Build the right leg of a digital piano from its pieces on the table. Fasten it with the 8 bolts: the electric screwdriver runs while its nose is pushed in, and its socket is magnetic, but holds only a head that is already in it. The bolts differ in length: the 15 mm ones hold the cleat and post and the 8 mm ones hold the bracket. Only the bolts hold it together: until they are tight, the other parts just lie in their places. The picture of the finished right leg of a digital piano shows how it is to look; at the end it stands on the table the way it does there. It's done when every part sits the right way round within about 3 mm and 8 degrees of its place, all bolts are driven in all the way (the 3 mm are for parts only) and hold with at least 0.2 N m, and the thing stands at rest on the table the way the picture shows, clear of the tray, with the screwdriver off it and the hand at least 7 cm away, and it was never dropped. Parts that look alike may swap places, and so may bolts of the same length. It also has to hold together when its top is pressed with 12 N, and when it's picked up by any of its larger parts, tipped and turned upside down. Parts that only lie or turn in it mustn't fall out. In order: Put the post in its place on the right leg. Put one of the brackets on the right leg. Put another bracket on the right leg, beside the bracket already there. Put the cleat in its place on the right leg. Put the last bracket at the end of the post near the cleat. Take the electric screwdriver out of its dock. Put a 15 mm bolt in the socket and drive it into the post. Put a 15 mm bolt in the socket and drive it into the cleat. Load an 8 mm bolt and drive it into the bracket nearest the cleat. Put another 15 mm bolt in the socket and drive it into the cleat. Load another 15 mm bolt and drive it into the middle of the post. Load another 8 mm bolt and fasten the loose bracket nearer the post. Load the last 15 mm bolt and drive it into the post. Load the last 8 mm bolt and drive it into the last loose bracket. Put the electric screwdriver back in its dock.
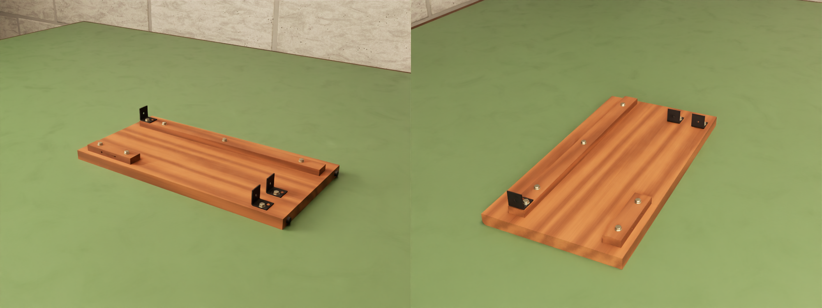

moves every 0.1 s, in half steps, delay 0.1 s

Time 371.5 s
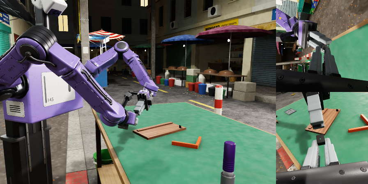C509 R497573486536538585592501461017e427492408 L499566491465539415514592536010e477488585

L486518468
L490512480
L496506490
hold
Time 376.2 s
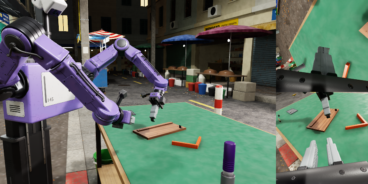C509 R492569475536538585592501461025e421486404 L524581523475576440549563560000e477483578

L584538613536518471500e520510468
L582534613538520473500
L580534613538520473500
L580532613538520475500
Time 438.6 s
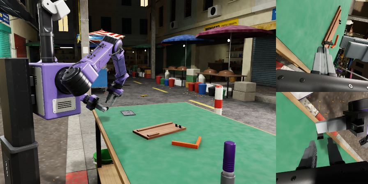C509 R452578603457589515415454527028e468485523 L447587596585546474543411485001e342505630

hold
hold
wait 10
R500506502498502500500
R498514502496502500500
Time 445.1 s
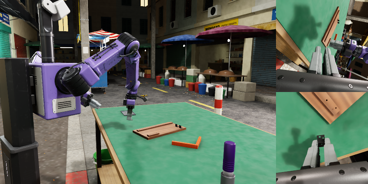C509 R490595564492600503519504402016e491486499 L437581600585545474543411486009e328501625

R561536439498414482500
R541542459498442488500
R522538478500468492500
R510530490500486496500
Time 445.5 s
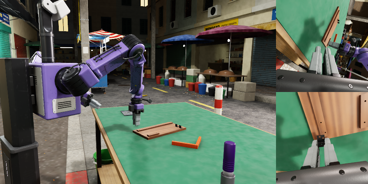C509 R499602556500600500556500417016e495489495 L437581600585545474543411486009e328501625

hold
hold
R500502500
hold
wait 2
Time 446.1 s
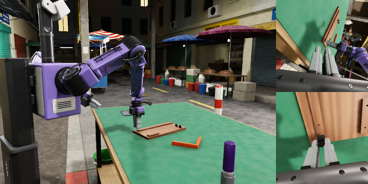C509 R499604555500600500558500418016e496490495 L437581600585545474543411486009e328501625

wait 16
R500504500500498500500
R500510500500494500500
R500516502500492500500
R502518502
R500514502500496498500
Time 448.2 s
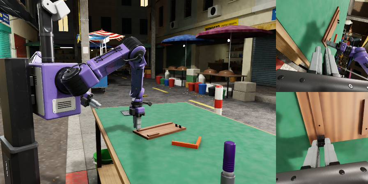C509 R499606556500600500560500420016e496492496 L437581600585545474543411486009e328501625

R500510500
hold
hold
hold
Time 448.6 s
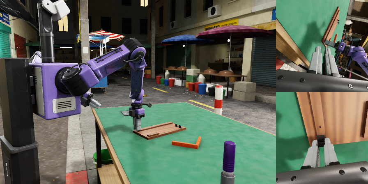C509 R499607556501600500561500421016e496492497 L437581600585545474543411486009e328501625

L500500500
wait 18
R498502498
R496504496
hold
R496504496
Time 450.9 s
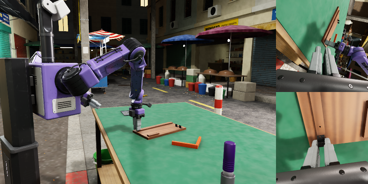C509 R499607555502600501561500421016e496492497 L437581600585545474543411486009e328501625

hold
R498506496
R500506496
hold
R500506498
hold
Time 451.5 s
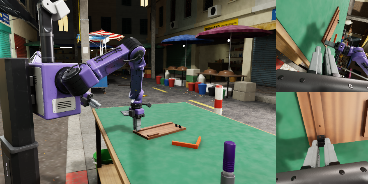C509 R499607555502600501561500421016e496492497 L436581600585545474543411486009e328501625

hold
hold
hold
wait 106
R500502500500500500515
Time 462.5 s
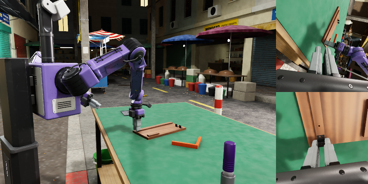C509 R499608555501600500561499421016e496492497 L437581600585545474543411486009e328501625

R500502500500500500508
hold
hold
hold
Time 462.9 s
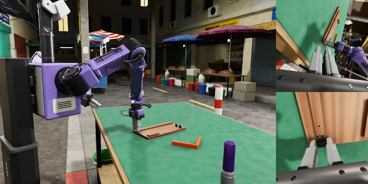C509 R499608555501600500561499421024e496492497 L437581600585545474543411486009e328501625

R498494502
R496484502
R496468500
R500450498
R508436486500512500500
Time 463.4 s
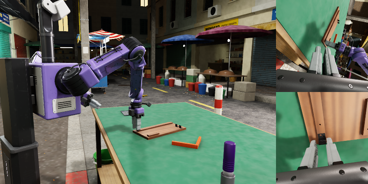C509 R499604555501600500561499421024e495490495 L437581600585545474543411486009e328501625

R516430470500528500500
R527438442500554502500
R539452413502578502532
R546464391502600502500
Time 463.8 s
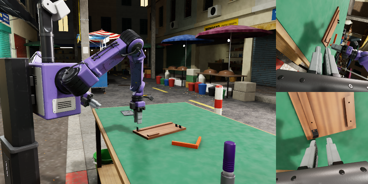C509 R502593548501600501540500408041e493482486 L437581600585545474543411486009e328501625

R550470379500612500500
R552472375500616500500
R550472375500618502500
R552474375500618502500
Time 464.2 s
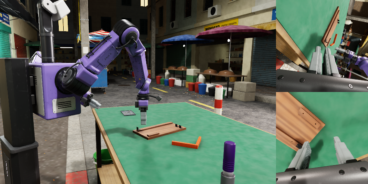C509 R511588528501600501477502403056e487473473 L437581600585545474543411486009e328501625

R554476371498618502500
R554478371498618500500
R552474371498618500500
R552472373500618500500e459476465
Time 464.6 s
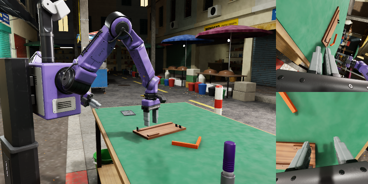C509 R520584508501600501422501438056e480468465 L437581600585545474543411486009e328501625

R552468373500620500500
R552470371500620502500e468478494
R552468371498620502500e470476532
R554468373498618500500e481480554
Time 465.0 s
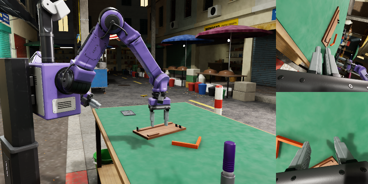C509 R529579487500600501400500502056e475464462 L437581600585545474543411485009e328501625

R556468375498618500500e495492560
R554470377500616500500e509502550
R552472377500616500500
R552472375500616500500
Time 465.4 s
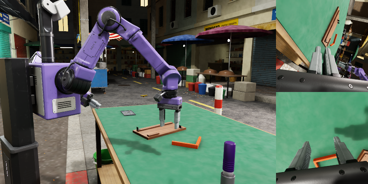C509 R537575469500600501418500557056e474463469 L437581600585545474543411486009e328501625

R552468373498616500500
R550468373498616500500
R550470375500616500500
R550474377500616500500
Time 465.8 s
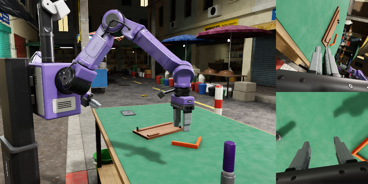C509 R547569445500600500480500598056e481468470 L437581600585545474543411486009e328501625

R550476377500618500500
R550476377498618500500
R554474377498618500500
R554474377500616500500
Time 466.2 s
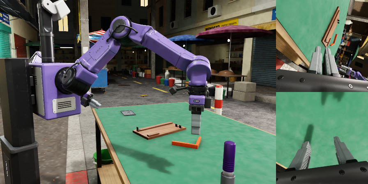C509 R554566427500600500538500592056e487474467 L437581600585545474543411486009e328501625

R554474375500616500500
R550476379500612498500
R546476385498606498500
R537480405498588498500
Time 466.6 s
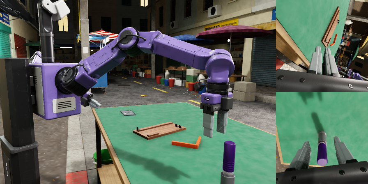C509 R564561405500600500590500543056e497489453 L437581600585545474543411485009e328501625

R527484430498566500500
R517490458500540500500
hold
R504498492
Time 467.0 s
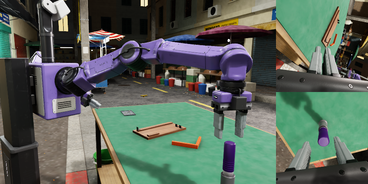C509 R568558395499600500599501514056e498501443 L437581600585545474543411485009e328501625

hold
hold
hold
hold
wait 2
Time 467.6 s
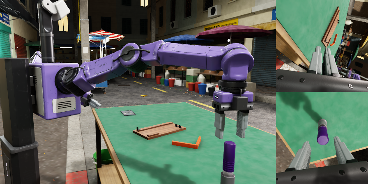C509 R568558395500600500599500514056e498501442 L437581600585545474543411486009e328501625

hold
R500508500
R500520500
R500540500
R500560502
R502574500
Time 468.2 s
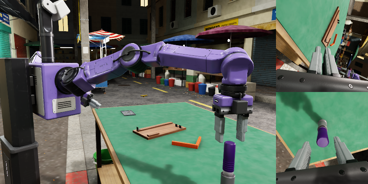C509 R568564395500600500599500514056e499502443 L437581600585545474543411486009e328501625

R502580500
R502570498
R502552498
R500530500
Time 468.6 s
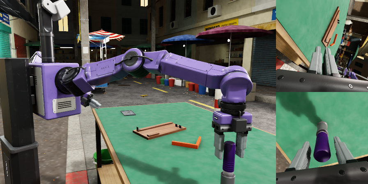C509 R568576395500600500599500514056e501507443 L437581600585545474543411485009e328501625

hold
hold
R500500500500500500460
R500500500500500500460
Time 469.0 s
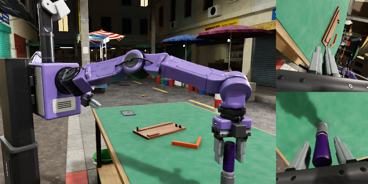C509 R568577395500600500599500514045e501507443 L437581600585545474543411486009e328501625

R500500498500500500460
R500500500500500500490
R500500500500500500490
R500500500498500500490
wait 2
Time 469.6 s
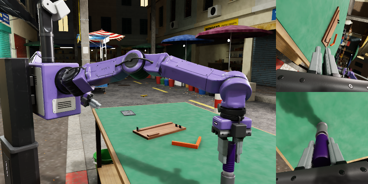C509 R568577395500600500599500514032e501507443 L437581600585545474543411486009e328501625

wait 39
R500496498
R500486498
R500464498
R500434500
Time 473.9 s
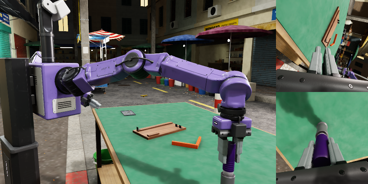C509 R568577395500600500599500514032e500506443 L437581600585545474543411486009e328501625

R500404502
R498384506
R496378504
R496378502
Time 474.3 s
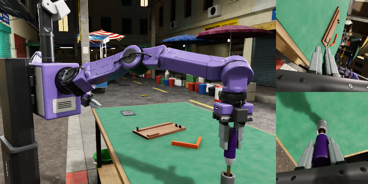C509 R568561395500600499599500514032e498501443 L437581600585545474543411486009e328501625

R500390502
R502414502
R500442498e502550470
R498470498
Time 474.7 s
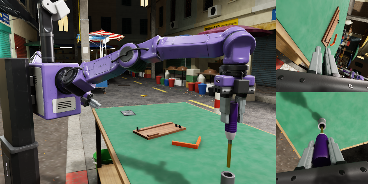C509 R568544396500600499599500514032e497504438 L437581600585545474543411486009e328501625

hold
hold
hold
hold
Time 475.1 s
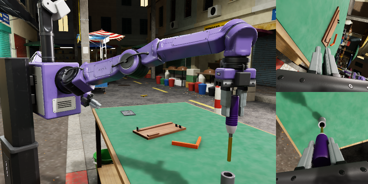C509 R568542395500600500599500514032e498506437 L437581600585545474543411485009e328501626

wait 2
R500498502
R500498504500502498500
R502500508
R502502512e498474514
R502504514500502500500e496468518
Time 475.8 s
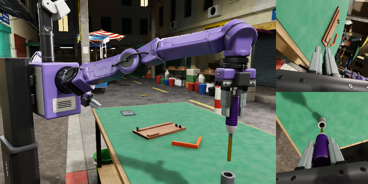C509 R569543396500600500599500513032e498504439 L437581600585545474543411485009e328501625

R502508522
R507514534500504500500
R511524554e495448538
R515530580500504500500e491446544
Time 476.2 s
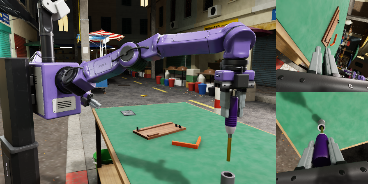C509 R569545400500600500599500512032e497497443 L437581600585545474543411485009e328501625

R520536612e487442550
R520538650500498500500e485436558
R517536698500490500500e477432560
R508528740502482500500e471432558
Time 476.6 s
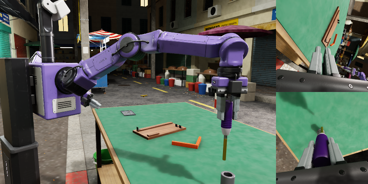C509 R573552419500600499599500511032e495487453 L437581600585545474543411485009e328501625

R492514770502472500500e467436549
R472498780502464500500e465444539
R450482779502458500500e466454527
R428468767502454500500e470464520
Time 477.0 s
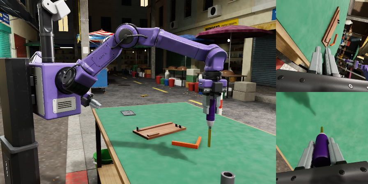C509 R572555456500600499597501524032e491479459 L437581600585545474543411486009e328501625

R408458753502452500500e474472514
R390452738502450500500e478478512
R375450718502448500500e484482512
R363450696504448502500e488486512
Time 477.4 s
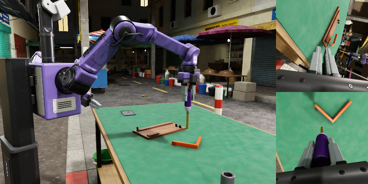C509 R558550499500600499587500549032e486473463 L437581600585545474543411486009e328501625

R355450674502448502500e490490512
R348454650502450502500e492492514
R350458628502452502500e492494514
R354466606502454502500e494494514
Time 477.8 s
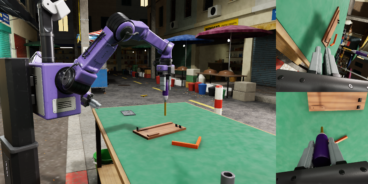C509 R535542530501600499569500572032e484471466 L437581600585545474543411486009e328501625

R365470584502458502500e496494514
R379478566502464502500e496496514
R397482550500470502500e498498512
R417488535500476504500
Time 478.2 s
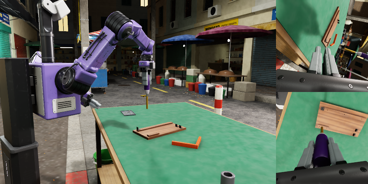C509 R510537547501600500547500588032e482469469 L437581600585545474543411486009e328501625

R440490523500482502500
R464494513500488502500
hold
hold
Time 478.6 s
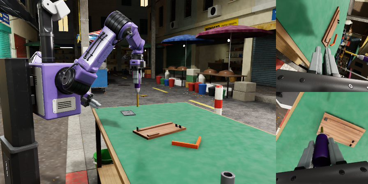C509 R500536551501600500538500592032e481468470 L437581600585545474543411486009e328501625

hold
hold
hold
hold
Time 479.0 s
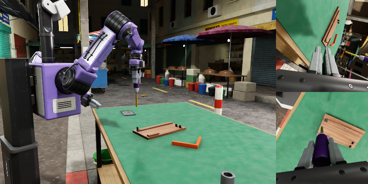C509 R500536551500600499537500593032e481468470 L437581600585545474543411486009e328501625

R500500498
R500506498e510506494
R500516498502500500500
R500524500
R500528500
R498526500
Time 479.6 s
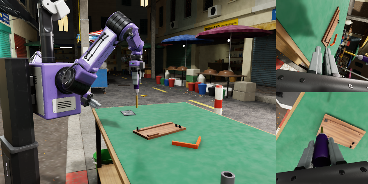C509 R500539551500600500537500593032e483470470 L437581600585545474543411486009e328501625

R498520500
hold
hold
hold
